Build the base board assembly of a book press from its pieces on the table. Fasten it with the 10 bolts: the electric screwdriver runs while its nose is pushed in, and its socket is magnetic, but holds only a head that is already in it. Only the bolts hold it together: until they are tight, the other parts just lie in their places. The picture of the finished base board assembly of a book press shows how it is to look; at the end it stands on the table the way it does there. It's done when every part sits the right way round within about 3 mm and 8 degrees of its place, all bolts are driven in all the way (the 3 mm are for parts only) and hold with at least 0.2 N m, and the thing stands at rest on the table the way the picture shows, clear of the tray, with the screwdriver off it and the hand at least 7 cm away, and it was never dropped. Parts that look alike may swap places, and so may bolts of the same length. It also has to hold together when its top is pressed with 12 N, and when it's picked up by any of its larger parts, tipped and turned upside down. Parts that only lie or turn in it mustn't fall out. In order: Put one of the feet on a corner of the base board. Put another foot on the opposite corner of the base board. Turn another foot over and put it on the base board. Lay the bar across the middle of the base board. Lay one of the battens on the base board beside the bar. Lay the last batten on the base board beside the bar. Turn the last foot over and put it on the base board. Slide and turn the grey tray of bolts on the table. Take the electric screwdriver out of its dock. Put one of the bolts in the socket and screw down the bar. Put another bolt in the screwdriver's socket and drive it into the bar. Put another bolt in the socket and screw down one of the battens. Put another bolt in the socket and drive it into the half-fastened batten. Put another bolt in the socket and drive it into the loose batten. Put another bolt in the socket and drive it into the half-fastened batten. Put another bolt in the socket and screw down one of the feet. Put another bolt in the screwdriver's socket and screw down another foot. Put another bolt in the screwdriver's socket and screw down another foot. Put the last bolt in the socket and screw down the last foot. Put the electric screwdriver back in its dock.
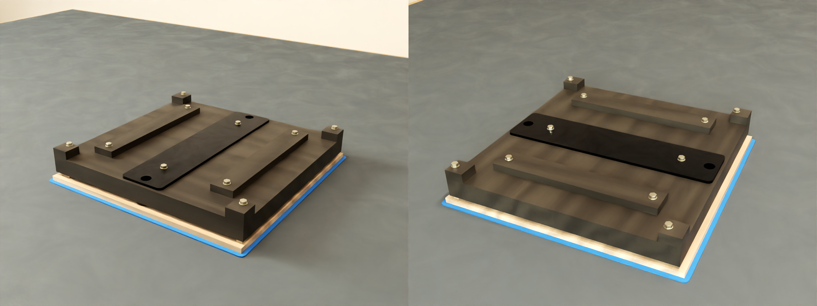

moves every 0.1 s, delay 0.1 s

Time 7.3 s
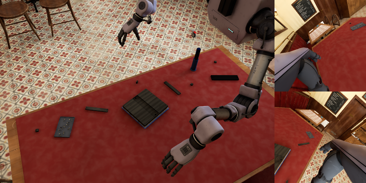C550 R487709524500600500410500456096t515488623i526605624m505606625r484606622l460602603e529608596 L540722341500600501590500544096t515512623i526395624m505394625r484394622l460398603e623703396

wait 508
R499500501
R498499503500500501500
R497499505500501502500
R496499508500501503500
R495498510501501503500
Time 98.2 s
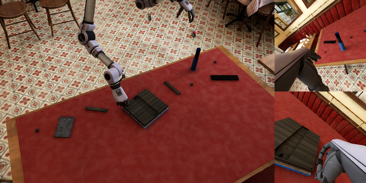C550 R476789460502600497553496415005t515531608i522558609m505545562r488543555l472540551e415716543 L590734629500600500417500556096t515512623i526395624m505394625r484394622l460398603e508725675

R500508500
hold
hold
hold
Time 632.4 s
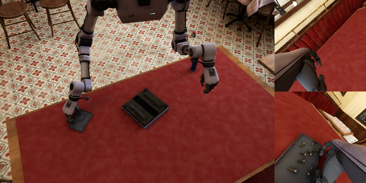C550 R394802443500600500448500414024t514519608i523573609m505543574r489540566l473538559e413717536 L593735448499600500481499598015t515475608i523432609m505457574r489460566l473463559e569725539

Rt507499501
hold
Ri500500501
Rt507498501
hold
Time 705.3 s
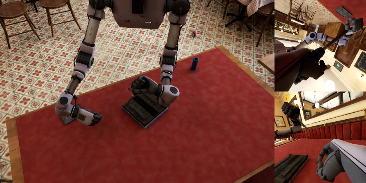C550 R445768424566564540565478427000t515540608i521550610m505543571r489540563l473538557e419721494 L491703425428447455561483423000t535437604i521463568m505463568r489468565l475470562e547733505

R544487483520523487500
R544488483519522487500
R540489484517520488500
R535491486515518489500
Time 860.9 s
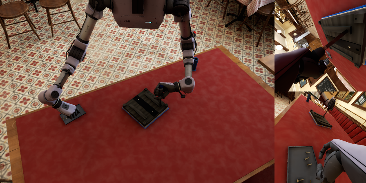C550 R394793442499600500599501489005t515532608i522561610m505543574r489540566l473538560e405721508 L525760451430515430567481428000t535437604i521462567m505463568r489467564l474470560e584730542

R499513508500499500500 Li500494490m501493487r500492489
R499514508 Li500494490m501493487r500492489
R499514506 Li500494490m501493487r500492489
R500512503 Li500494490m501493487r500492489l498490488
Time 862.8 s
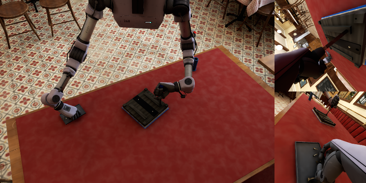C550 R393802445499600500599501490004t515533608i522560609m505543574r489540566l473538560e407721506 L525760451430516430567481428000t535437604i521462567m505463568r489467564l474470560e584730542

Li500494490m501493487r500492489l498490489
Li500494490m501493487r500492489l498490489
Li500494490m501493487r500492489l498490489
Li500494490m501493487r500492489l498490489
Li500494490m501493487r500492489l498490489
R501501500 Li500494490m501493487r500492489l498490489
R501502500t500502500i500499500 Li500494490m501493487r500492489l498490489
Rt500505500i500496500 Li500494490m501493487r500492489l498490489
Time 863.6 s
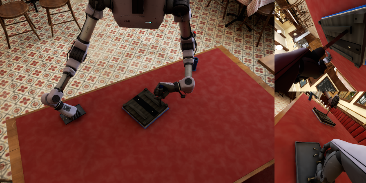C550 R393802445499600500599501490004t515532608i522561610m505543574r489540566l473538560e407721506 L525760451430515430567481428000t535437604i521462567m505463568r489467564l474470560e584730542

R500502501t500505500i500495500 Li500494490m501493487r500492489l498490489
Ri500495500 Li500494490m501493487r500492489l498490489
Rt500502500i500496500 Li500494490m501493487r500492489l498490489
R501501501t500502500i500496500 Li500494490m501493487r500492489l498490489
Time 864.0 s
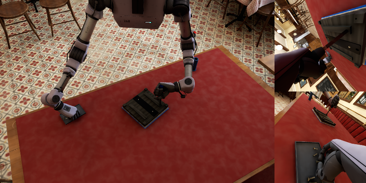C550 R393802445499600500599501490000t516538608i522555609m505543574r489540566l473538560e407721506 L525760451430516430567481428000t535437604i521462567m505463568r489467564l474470560e584730542

Rt500503501i500496501 Li500494490m501493487r500492489l498490489
Rt500503501 Li500494490m501493487r500492489l498490489
Rt500499500i500499500 Li500494490m501493487r500492489l498490489
Rt501502498i500497497m500500499r500500499l500500499 Li500494490m501493487r500492489l498490489
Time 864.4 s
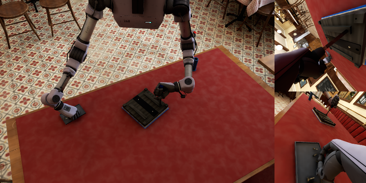C550 R393802445499600500599501490000t515540609i521552610m505543574r489540566l473538560e407721506 L525760451430516430567481428000t535437604i521462567m505463568r489467564l474470560e584730542

Rt501504498i500495497m500500498r500500498l500500498 Li500494490m501493487r500492489l498490489
Rm500500497r500500497 Li500494490m501493487r500492489
Rt501505498i500495497l500500498 Li500494490m501493487r500492489
Rt501504499i500496498m500500498 Li500494490m501493487r500492489
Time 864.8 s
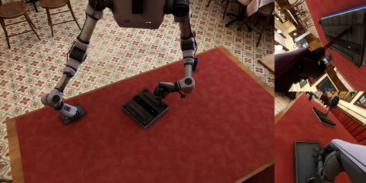C550 R393802445499600500599501490000t515540608i521551609m505543572r489540564l473538558e407721506 L525760451430515430567481428000t535437604i521462567m505463568r489467564l474470560e584730542

Li500494490m501493487r500492489
Rt501503499 Li500494490m501493487r500492489
R500499501 L501502502i500494490m501493487r500492489
R500497501 L501498502i500494490m501493487r500492489
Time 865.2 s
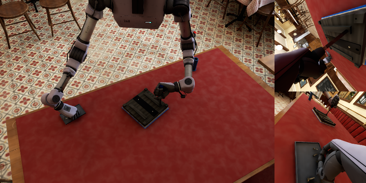C550 R393802445499600500599501490000t515540608i521551609m505543570r489540563l473538557e407721506 L525760451430516430567481428000t535437604i521462567m505463568r489467564l474470560e584730542

R500493501 L501495502i500494490m501493487r500492489
R500489501 L501493501i500494490m501493487r500492489
R500484500 L501489501i500494490m501493487r500492489
R501479499 L501486500i500494490m501493487r500492489l498490488
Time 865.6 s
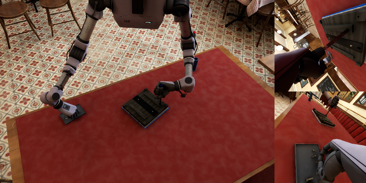C550 R393799445499600500599501490000t515540608i521551609m505543570r489540563l473538557e406722509 L525758451430514430567480429000t535437604i521462567m505463568r489467564l474469560e585730543

R504473498501501498500 L498484498499500500500i500494490m501493487r500492489l498490488
R510466495504504496500 L495480496498501502500i500494490m501493487r500492489l498490488
R520467490509509493500 L490477492497502504500i500494490m501493487r500492489l498490489
R532473483513514488500 L486474488495503507500i500494490m501493487r500492489l498490489
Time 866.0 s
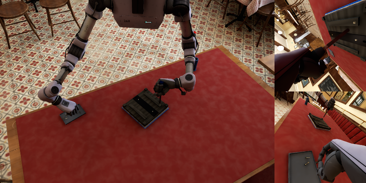C550 R396788444501600503599499487000t515540608i521551609m505543570r489540563l473538557e403721513 L524751451429512430567480428000t535437604i521462567m505463568r489467564l474470560e587729543

R540481479516517485500 L483474485494503508500i500494490m501493487r500492489l498490489
R544485479518518484500 L481474484493503509500i500494490m501493487r500492489l498490489
R545487480518518485500 L481474484493504509500i500494490m501493488r500492489l498490489
R544487481517518485500 L481475485493504509500i500494490m501493488r500492489l498490488
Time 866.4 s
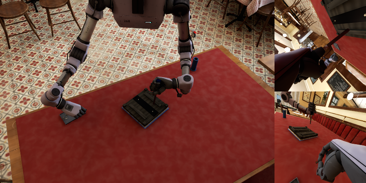C550 R415777436528593524590484459000t515540608i521551609m505543570r489540563l473538557e407721505 L516737444425495434566481427000t535437604i521462567m505463568r489467564l474469560e579733536

R544487481517519484500 L480474485493504509500i500494490m501493487r500492489l498490488
R543487480517519485500 L480474485493504509500i500494490m501493487r500492489l498490488
R543487480517519485500 L481473483493503509500i500494490m501493487r500492489l498490489
R544488481517519484500 L481473483493503509500i500494490m501493487r500492489l498490489
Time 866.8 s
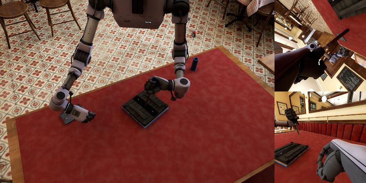C550 R436770428556575535570481431000t515540608i521551609m505543570r489540563l473538557e414722500 L507725438424477440564482425000t535437604i521462567m505463568r489467564l474470560e569736527

R544489483517519484500 L481474484493504509500i500494490m501493487r500492489l498490489
R545489483517519485500 L480473484494504509500i500494490m501493487r500492489l498490489
R545488483517519485500 L481473484494503509500i500494490m501493487r500492489l498490489
R545488484517519485500 L482475485494503508500i500494490m501493487r500492489l498490489
